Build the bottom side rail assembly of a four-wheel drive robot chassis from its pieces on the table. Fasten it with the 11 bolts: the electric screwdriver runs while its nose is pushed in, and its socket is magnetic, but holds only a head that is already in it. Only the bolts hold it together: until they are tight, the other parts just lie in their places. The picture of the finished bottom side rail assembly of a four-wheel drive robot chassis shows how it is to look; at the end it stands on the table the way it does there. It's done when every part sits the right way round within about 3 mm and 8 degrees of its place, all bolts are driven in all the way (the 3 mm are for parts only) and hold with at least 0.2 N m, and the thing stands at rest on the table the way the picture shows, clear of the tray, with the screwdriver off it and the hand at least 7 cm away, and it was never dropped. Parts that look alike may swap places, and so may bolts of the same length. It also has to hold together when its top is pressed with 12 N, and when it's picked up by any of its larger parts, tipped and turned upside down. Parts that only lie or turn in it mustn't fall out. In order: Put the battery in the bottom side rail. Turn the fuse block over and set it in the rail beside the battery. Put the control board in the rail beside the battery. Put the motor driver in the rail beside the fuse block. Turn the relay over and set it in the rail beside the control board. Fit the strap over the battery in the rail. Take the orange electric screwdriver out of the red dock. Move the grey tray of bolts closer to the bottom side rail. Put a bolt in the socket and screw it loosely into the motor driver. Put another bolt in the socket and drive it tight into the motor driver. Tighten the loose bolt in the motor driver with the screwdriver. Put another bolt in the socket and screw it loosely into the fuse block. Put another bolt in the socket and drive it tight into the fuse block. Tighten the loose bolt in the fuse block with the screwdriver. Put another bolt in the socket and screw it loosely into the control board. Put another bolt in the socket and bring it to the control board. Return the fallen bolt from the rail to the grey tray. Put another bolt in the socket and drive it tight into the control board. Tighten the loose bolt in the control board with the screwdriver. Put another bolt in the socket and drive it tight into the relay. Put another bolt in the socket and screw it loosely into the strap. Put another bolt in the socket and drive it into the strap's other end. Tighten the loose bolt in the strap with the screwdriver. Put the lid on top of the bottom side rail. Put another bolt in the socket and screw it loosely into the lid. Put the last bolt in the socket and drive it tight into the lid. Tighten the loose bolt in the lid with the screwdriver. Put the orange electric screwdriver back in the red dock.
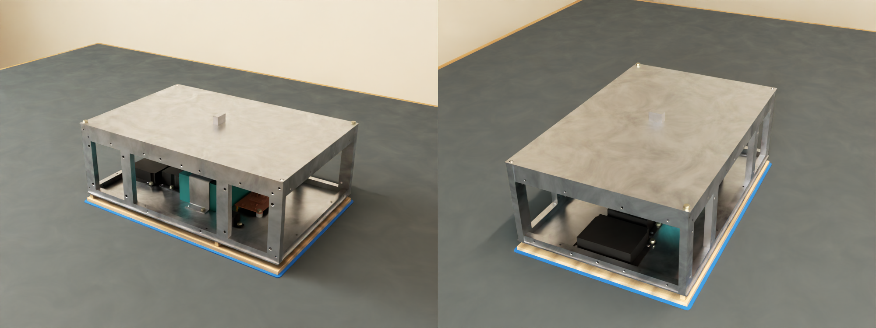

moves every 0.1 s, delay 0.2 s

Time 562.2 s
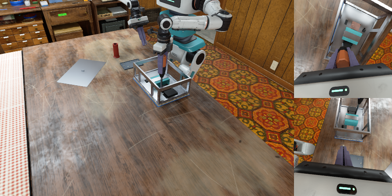C540 R494650568529583453413503451002e440590667 L518650488501600499552501585034e591589507

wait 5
L500500501
L500502501
L501505500
L501506500
L500506500
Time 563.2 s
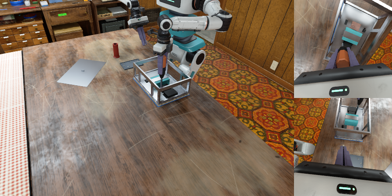C540 R494650568529583453413503451002e440590667 L518651488500600499552501585034e591589507

L500505500
hold
L500505500
R500500500
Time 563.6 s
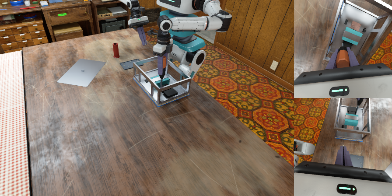C540 R494650568529583453413503451002e440590667 L518652488501600499552501585034e591590507

L500504500
hold
L500505500
hold
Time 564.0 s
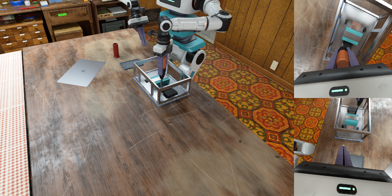C540 R495650569529583453413503451002e440590667 L518653488501600499552501586034e591590507

hold
L500505500
hold
hold
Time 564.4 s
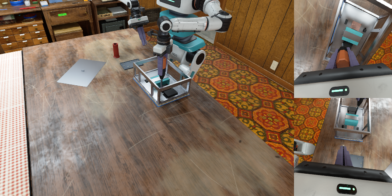C540 R495650569529583453413503451002e440590667 L518653488501600499552501586034e591590507

hold
hold
hold
hold
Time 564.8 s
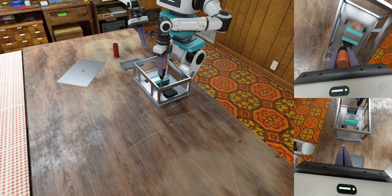C540 R495650569529583453413503451002e440590667 L518653488501600499552501586034e591590507

hold
hold
Le499519501
L500505500
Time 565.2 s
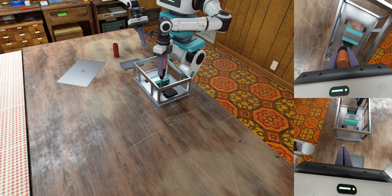C540 R495650569529583453413503451002e440590667 L518653488501600499552501586034e591590507

hold
hold
hold
L500505500
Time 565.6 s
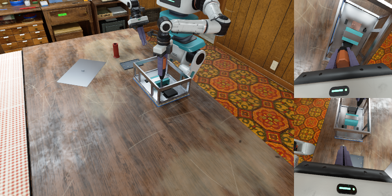C540 R495650569529583453413503451002e440590667 L518653488501600499552501585034e590594507

hold
L500506500
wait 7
L500506500
hold
hold
L500504500
L501502500
L500500500
L500500500
hold
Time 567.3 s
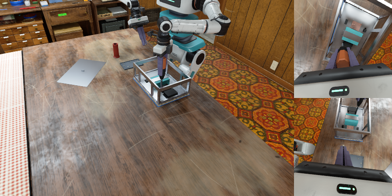C540 R494650569529583453413503451002e440590667 L518653488501600499552501585034e591594507

hold
L500503500
L501505500
L500507500
L500507500
hold
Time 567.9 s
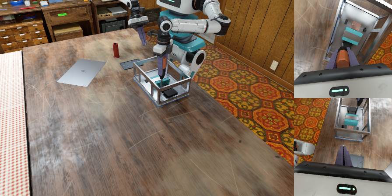C540 R494650569529583453413503451002e440590667 L518653488500600499552501586034e591594507

L500506500
hold
hold
hold
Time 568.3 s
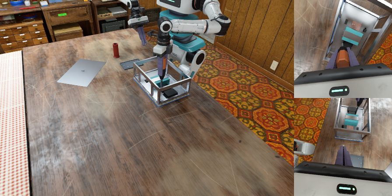C540 R495650569529583453413503451002e440590667 L518653488501600499552501585034e590594507

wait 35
L500504500
L500502500
L500498500
L500494501
L500491501
L500486500
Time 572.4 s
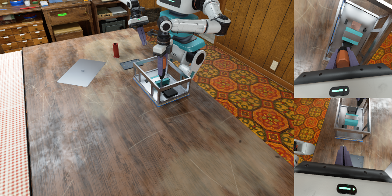C540 R494650569529583453413503451002e440590667 L518652488501600499552501585034e591594507

L500482500
L500480500
L500480500
L500484500
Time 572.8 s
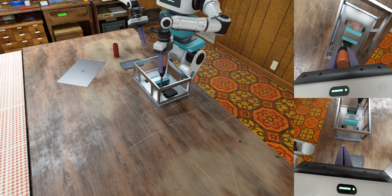C540 R494650568529583453413503451002e440590667 L518648488500600499552501585034e590593507

L500490500
L500495500
hold
hold
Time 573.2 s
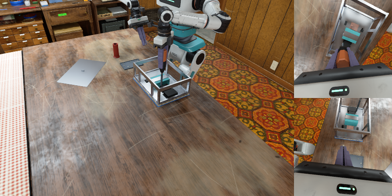C540 R494650568529583453413503451002e440590667 L518641488500600499552501585034e589590507

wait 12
L500497500
L500492500
L500483501
L500473501
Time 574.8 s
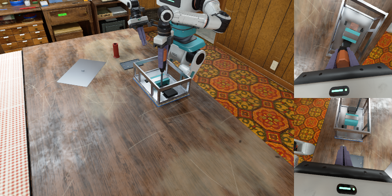C540 R494650568529583453413503451002e440590667 L518640488501600499552501585034e589590507

L499464505501500500500e495482501
L497458512503500501500e497472502
L495462523506500503500e501470502
L492474537509500505500e506479502
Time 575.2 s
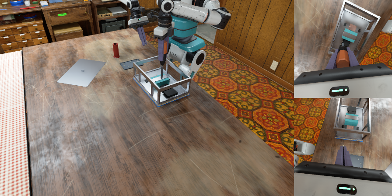C540 R494650568529583453413503451002e440590667 L518629490500600500552500585034e588586507

L491486547512500506500
L490492551513500506500
L490493552513500506500
L490493553513500506500
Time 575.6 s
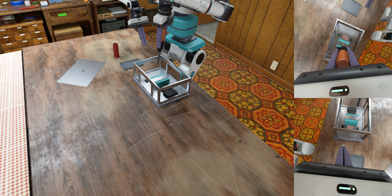C540 R494650568529583453413503451002e440590667 L514618509492598517552490585034e590578508

L490493553514500506500
L489493552514500506500e505505500
L489493548513500506500
L490494541511500506500
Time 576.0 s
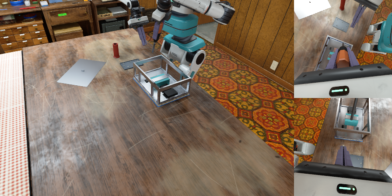C540 R494650568529583453413503451002e440590667 L510616529484593533553480582034e591580507

L492495532509500505500
L495496521506500503500
L497497512503500502500
hold
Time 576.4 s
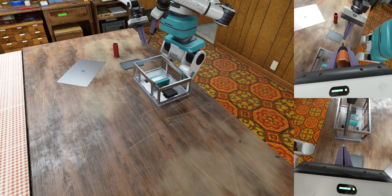C540 R494650568529583453413503451002e440590667 L506614545478586546555473579034e592582507

L500498501
L500499500501500500500
hold
hold
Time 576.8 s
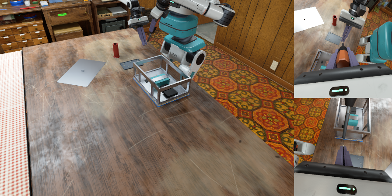C540 R494650568529583453413503451002e440590667 L506614547477585547555472578034e592582507

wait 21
L500499500500501501500
L498501501499503502500
L496505503498505503500
L495509507497509505500
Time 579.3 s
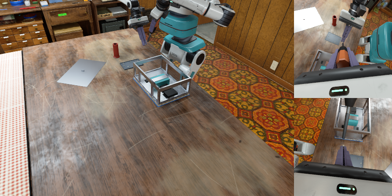C540 R494650568529583453413503451002e440590667 L506614547477585548556472578034e592583507

L495511508497511506500
L496508506498509505500
L497504503499505503500
R500499500 L499501501
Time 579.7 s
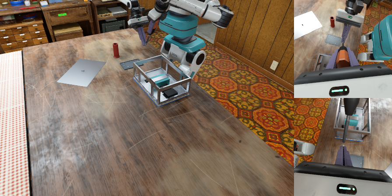C540 R494650568529583453413503451002e440590667 L504618550477585547567479571034e591584507

hold
hold
hold
L500499500
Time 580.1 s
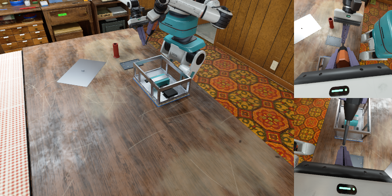C540 R494650568529583453413503451002e440590667 L503619551477585547570481569034e590585507

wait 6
L500500501
L499502501
L499502501501496498500
L499501500503489494500
L499500499500497499500
L500500499495517510500
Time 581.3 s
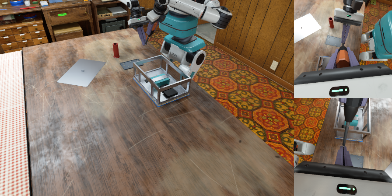C540 R494650568529583453413503451002e440590667 L503620551477585547567478571034e590585507

L501500499496512507500
L501500500502488494500
L501499501502489494500
L500499501496512506500
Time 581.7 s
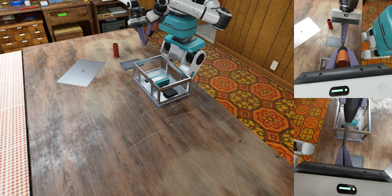C540 R494650568529583453413503451002e440590667 L503620551476585548572482567034e590586507

R500500501 L498499500496511506500
L498499500503488493500
L499499499503488494500
L500499499496511507500
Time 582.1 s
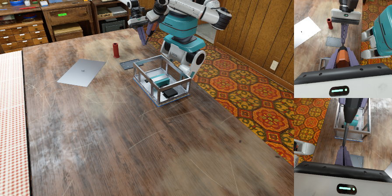C540 R494650568529583453413503452002e440590667 L503620551477585547575485565034e589586507

L501500499497510507500
L500500500503486493500
L500499500508468482500
R500499500499500500500 L500499500510462479500
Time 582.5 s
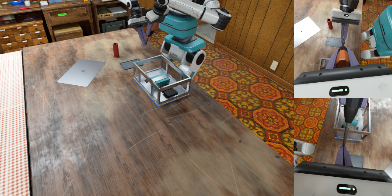C540 R494650568529583453413503452002e440590667 L503620551477585548574484565034e589587507

L500499499506475487500
L501499499500496498500
L500499499498505503500
L500500500498504503500
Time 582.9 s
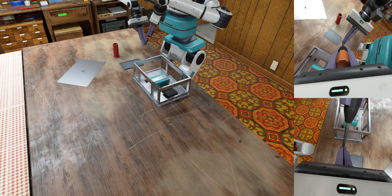C540 R494650568529583452413503452002e440590667 L503621551477585547533461586034e590585507

hold
hold
L500499499
hold
